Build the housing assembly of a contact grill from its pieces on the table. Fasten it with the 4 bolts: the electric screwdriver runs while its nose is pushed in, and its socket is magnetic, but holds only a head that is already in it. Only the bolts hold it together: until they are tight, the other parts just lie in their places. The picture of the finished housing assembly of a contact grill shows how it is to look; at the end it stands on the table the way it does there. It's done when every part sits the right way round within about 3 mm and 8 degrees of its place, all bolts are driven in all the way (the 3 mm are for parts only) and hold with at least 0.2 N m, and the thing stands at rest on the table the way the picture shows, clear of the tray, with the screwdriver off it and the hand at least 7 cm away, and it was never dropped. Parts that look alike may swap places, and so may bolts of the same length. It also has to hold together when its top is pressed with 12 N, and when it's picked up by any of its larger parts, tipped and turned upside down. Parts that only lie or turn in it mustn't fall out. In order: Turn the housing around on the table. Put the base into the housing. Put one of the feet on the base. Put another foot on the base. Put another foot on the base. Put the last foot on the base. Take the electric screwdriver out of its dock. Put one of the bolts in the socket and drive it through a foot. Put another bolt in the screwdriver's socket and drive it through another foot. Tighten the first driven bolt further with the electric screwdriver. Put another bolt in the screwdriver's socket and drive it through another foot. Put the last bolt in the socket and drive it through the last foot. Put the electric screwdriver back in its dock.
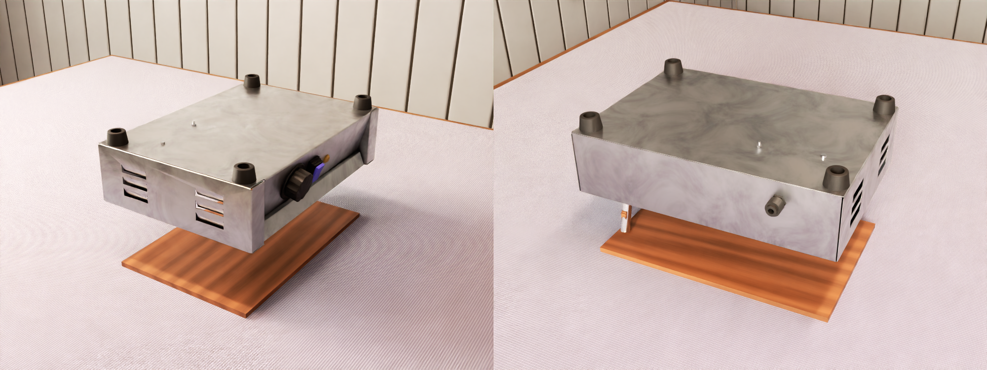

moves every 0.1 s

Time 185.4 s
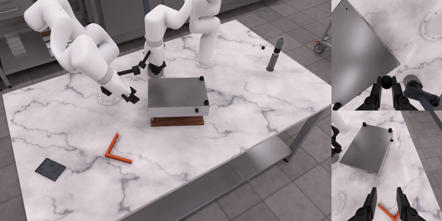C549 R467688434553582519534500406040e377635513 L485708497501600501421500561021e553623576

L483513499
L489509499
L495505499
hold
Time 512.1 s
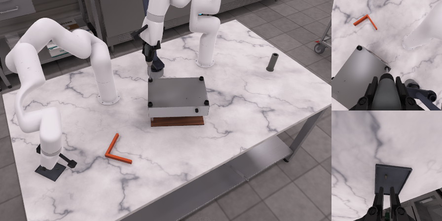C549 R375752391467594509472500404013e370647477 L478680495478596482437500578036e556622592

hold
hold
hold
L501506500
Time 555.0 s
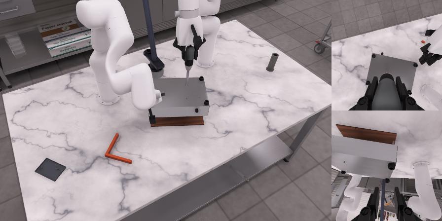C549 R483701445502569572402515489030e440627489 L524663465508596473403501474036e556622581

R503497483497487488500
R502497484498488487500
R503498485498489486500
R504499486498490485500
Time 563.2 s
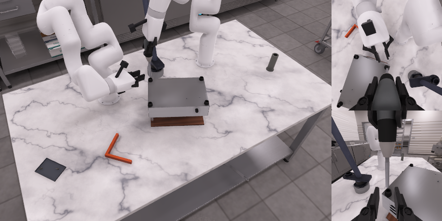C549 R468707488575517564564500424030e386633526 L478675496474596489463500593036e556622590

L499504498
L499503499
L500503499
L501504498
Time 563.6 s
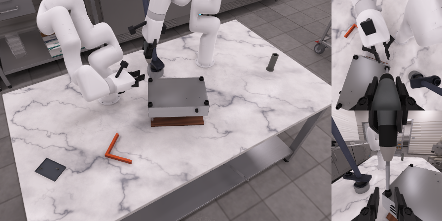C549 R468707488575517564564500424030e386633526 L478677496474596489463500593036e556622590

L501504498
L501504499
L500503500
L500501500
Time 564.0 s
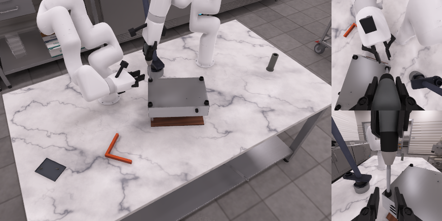C549 R468707488575517564564500424030e386633526 L478678495474596489463500593036e556622589

L500500500
L500501500
L500502499
L500499500
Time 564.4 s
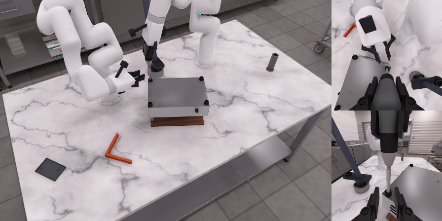C549 R468707488575517564564500424030e386633526 L478679495474596490463500593036e556622589

hold
hold
hold
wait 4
L500499499
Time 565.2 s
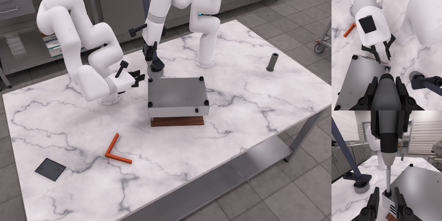C549 R468707488575517564564500424030e386633526 L478679495474596489463500593036e556622589

hold
L500500500
L500500500
hold
L500500499
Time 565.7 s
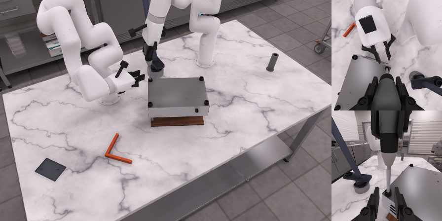C549 R468707488575517564564500424030e386633526 L478679495474596490463500593036e556622589

L501500499
hold
L500499501
hold
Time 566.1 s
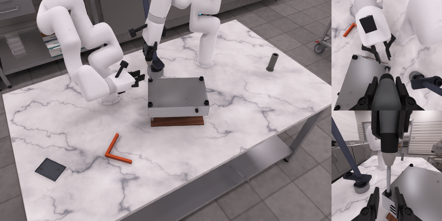C549 R468707488575517564564500424030e386633526 L478679495474596490463500593036e556622589

L499499502
L499500500
hold
L500499498
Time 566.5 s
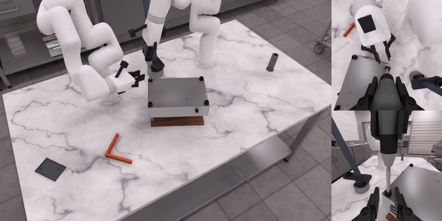C549 R468707488575517564564500424030e386633526 L478679495474596490463500593036e556622589

L500498498
L500499499
L501499500
L501499501
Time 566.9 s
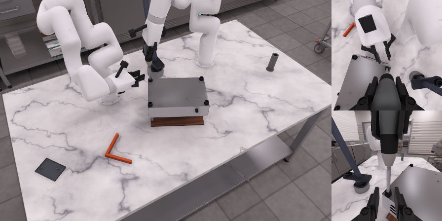C549 R468707488575517564564500424030e386633526 L478679495474596490463500593036e556622589

L501499501
L500500501
L499500500
L499501499
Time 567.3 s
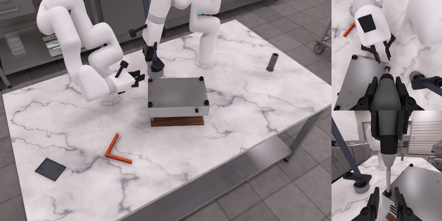C549 R468707488575517564564500424030e386633526 L478680495474596490463500593036e556622589

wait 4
L500499500
hold
hold
L500502500
L500506500
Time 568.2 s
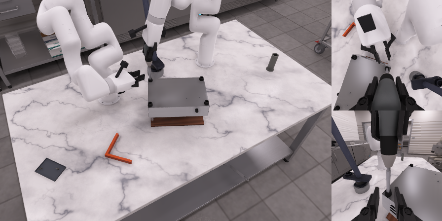C549 R468707488575517564564500424030e386633526 L478680495474596490463500593036e556622589

L501508500
L501509501
hold
hold
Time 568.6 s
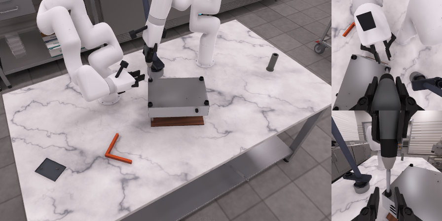C549 R468707488575517564564500424030e386633526 L478681495474596489462500592036e556622590

L500505500500501500500
hold
L500506500
L500506501
hold
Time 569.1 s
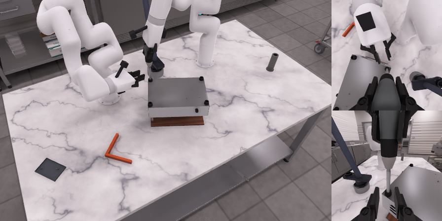C549 R468707488575517564564500424030e386633526 L478681495474596489463500593036e556622589

L500507501
hold
hold
hold
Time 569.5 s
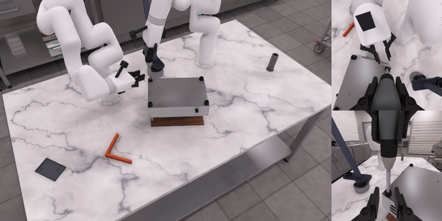C549 R468707488575517564564500424030e386633526 L478681495474596489463500593036e556622590

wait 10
L500507500
hold
hold
hold
hold
hold
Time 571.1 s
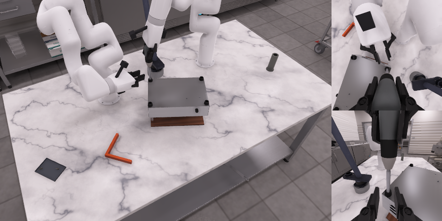C549 R468707488575517564564500424030e386633526 L478681495474596489463500593036e556622589

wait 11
L500504501
L500502501
L500500501
L500499500
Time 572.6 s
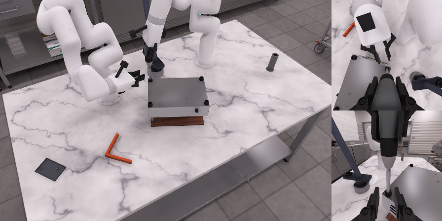C549 R468707488575517564564500424030e386633526 L478681495474596489463500593036e556622590

L500499500
hold
hold
hold
hold
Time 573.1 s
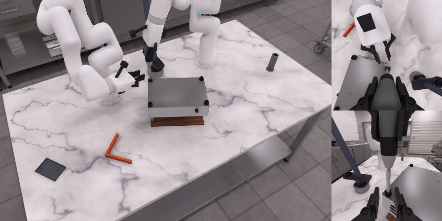C549 R468707488575517564564500424030e386633526 L478680495474596489463500593036e556622589

hold
L500500500
hold
hold
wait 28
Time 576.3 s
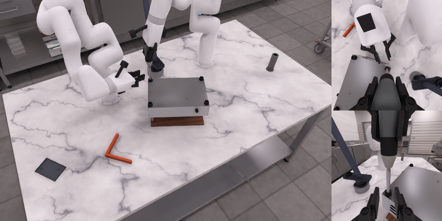C549 R468707488575517564564500424030e386633526 L478680495474596489463500593036e556622590

hold
hold
hold
hold
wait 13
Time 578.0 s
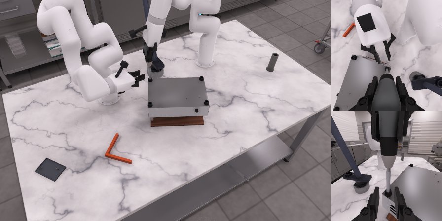C549 R468707488575517564564500424030e386633526 L478680495474596489463500593036e556622590

hold
hold
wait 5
Re492505501
Re475515501
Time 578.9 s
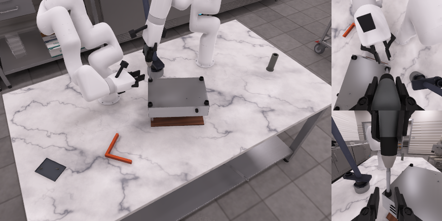C549 R468707488575517564565500424030e384634526 L478680495474596489463500593036e556622590

Re461526502
Re457534502
Re458539502
R501500500500500500492e466537502
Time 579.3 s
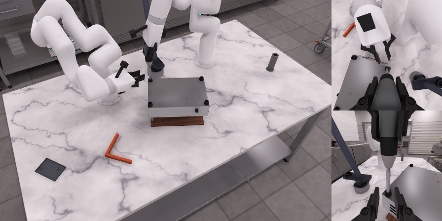C549 R468707488575517564564500424030e367647526 L478680495473596489463500593036e556622590

R502500502
R505500504e493509502
R509502505
R512503507
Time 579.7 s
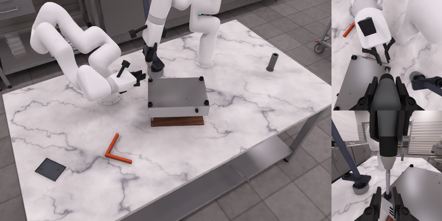C549 R469707489575517564564500424022e362653525 L478680495474596489463500593036e556622589

R513503509
R513502509
R511502507
R509503507
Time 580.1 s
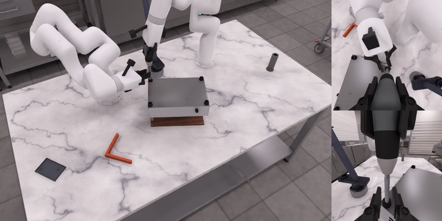C549 R475709493575517564565500424022e360654522 L478680495474596489463500593036e556622589

R508502506e495506498
R507501506e492510498
R506501504
R504501502e494507498
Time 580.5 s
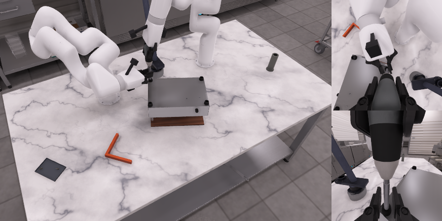C549 R479709495575517564565500424022e358656520 L478680495474596489463500593036e556622590

hold
hold
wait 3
R500500500500500500478
hold
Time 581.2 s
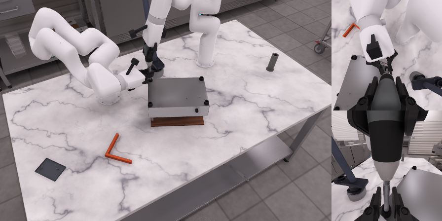C549 R479709496575517563564500423022e357658520 L478680495474596489463500593036e556622590

hold
hold
hold
L500501500
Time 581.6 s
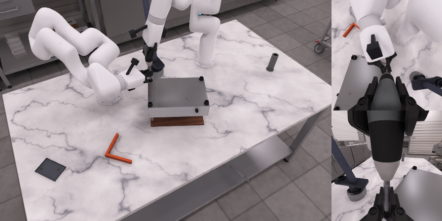C549 R479709496575517564565500424010e357658520 L478680495474596489463500593036e556622590

hold
hold
hold
hold
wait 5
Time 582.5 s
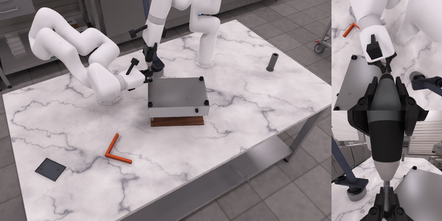C549 R479709496575517564565500424010e357658520 L478680495474596489463500593036e556622590

R500500499500499500500
R500500500500497500500
R500500500499495500500
R500500500499494500500
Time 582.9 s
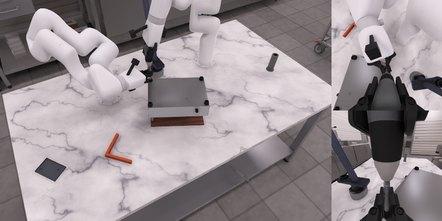C549 R479709496572517567568500427010e357656515 L478680495474596489463500593036e556622590

R500500500500493500500
R500500500500493500500
R500501500500495500500
hold
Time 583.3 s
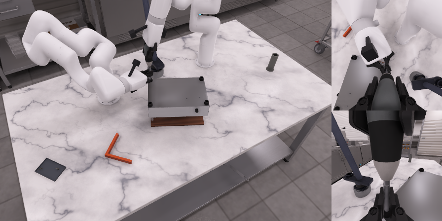C549 R479710496566517573574500433010e358653505 L478680495474596489463500593036e556622590

hold
hold
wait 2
R500500500499499500500
R500500500499496500500
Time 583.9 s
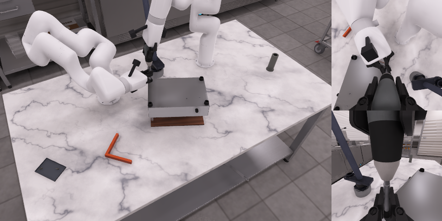C549 R479710496565517574575500434010e358653504 L478680495474596489463500593036e556622590

R500499500500492500500
R500499500500491500500
R500499500500491500500
R500499500500490500500
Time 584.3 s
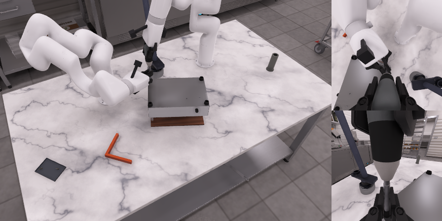C549 R479709495555517582583500444010e361651493 L478680495474596489463500593036e556622590

R501499500500491500500
R501499500500495500500
R500499500500498501500
hold
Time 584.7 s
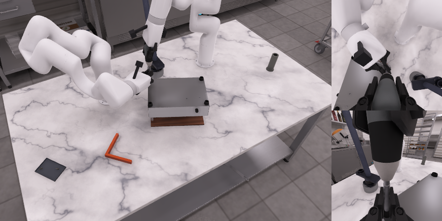C549 R479709495549517585587500450010e364649486 L478680495473596489463500593036e556622590

R500499500500500500500
hold
hold
hold
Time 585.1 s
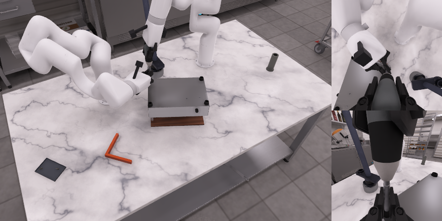C549 R479709495549517585587500450010e364649486 L478680495473596489463500593036e556622590

hold
hold
hold
hold
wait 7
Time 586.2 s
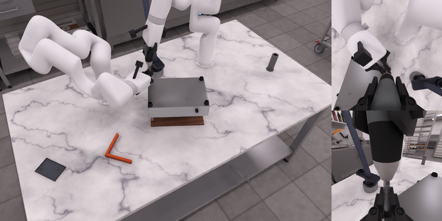C549 R479709495549517585587500450010e364649486 L478680495473596489463500593036e556622590

hold
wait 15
R500499500500499500500
R501500500500496500500
R501500500500492500500
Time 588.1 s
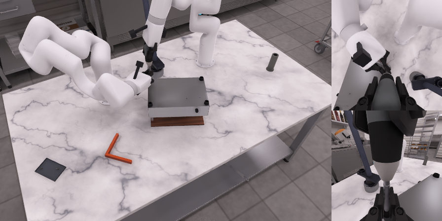C549 R479709496545517587589500454010e365649484 L478680495473596489463500593036e556622590

R501500499500490500500
R501500499500490500500
R501500499500490500500
R500501499500490500500
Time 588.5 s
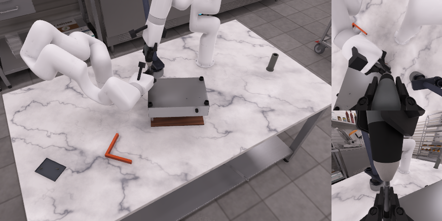C549 R479709496533517593594500466010e371648473 L478680495473596489463500593036e556622590

R500501499500491501500
R500501499500491501500
R500501499499490501500
R500501499499490501500
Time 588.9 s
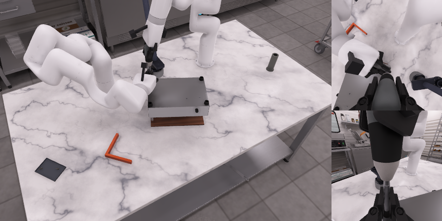C549 R479709495520517597598500480010e378648465 L478680495473596489463500593036e556622590

R500500499500490501500
R500500499500490501500
R500500500500490501500
R500501500500490501500
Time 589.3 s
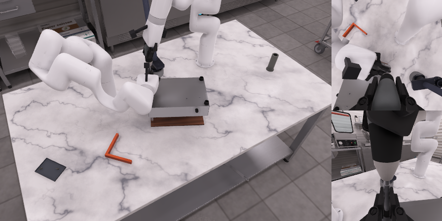C549 R479709495503517598600500497010e385649458 L478680495473596489463500593036e556622590

R500500500500503500500 L500499500500500500500
hold
hold
R500500500
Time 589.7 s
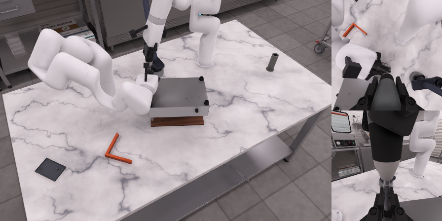C549 R479709495507517598600500492010e384649459 L478680495473596489463500593036e556622590

hold
hold
hold
hold
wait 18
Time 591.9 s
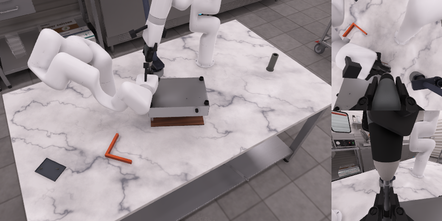C549 R479709495508517598600499492010e384649459 L478680495473596489463500593036e556622590

hold
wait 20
R500500500500503500500
R500500500500507500500
R500500500500509500500
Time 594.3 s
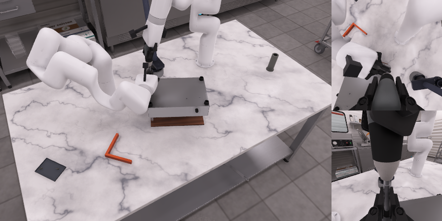C549 R479709495513517598599499487010e381648461 L478680495473596490463500593036e556622590

R500500500500509500500
R500500500500509500500
R500500499500510500500
R500500499500510500500
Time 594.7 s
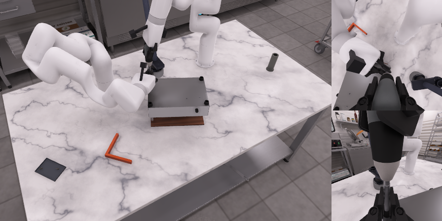C549 R479709495526517595596500473010e375648469 L478680495473596490463500593036e556622589

R500500499500509500500
R500500500500509500500
R500500500500509500500
R500500500500510499500
